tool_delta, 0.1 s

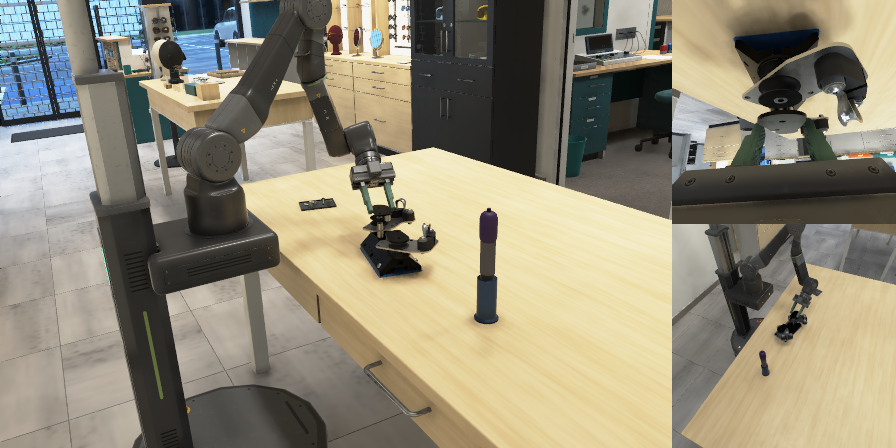R 81 501 1442, 16 66 -74, 98 0 21, 46. Base. Camera 619, -2 35 94, 100 7 0

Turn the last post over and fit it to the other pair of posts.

R507500508500499501490
